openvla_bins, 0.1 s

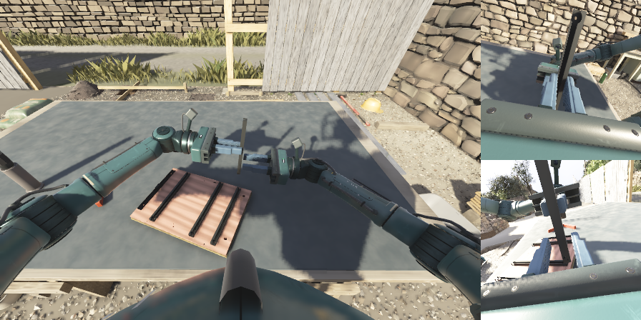R 20 6 548, -99 -13 1, 9 -68 73, 34. L -6 -34 515, 99 12 0, -8 67 -73, 13. Base. Head 0 43. Camera 502, 0 -73 -68

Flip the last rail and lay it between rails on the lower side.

140 130 126 128 131 125 80 126 130 128 132 128 133 0 128 128 128 128 128
